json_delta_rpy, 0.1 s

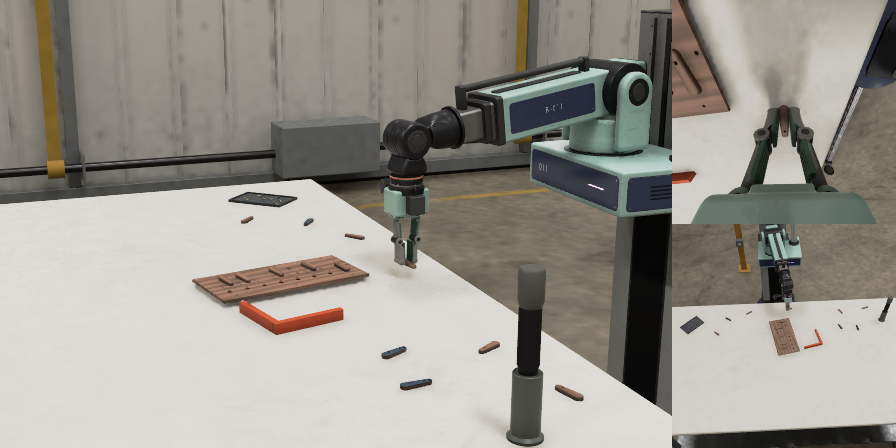R 536 84 40, 0 0 -100, -100 -9 0, 13. Base. Camera 1272 1816 601, -31 -91 -26, -95 33 -1

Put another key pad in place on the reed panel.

{"arm": {"position": {"x": 19.0, "y": -6.6, "z": 1.9}, "rotation": {"roll": 0.0, "pitch": 0.0, "yaw": 0.7}, "grip": 0.00}}
